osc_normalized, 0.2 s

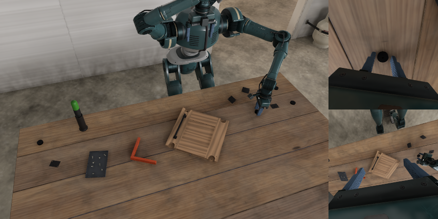R 326 -133 1217, 0 0 -100, 0 100 0, 110. L 521 216 776, 0 0 -100, -94 34 0, 42. Base. Camera 1299 -617 1847, -65 21 -73, 30 95 0

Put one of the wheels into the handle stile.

[0.000, 0.000, 0.000, 0.000, 0.000, 0.000, -1.00, 0.000, 0.000, 0.000, 0.000, 0.000, 0.000, 0.50, 0.000, 0.000, 0.000]
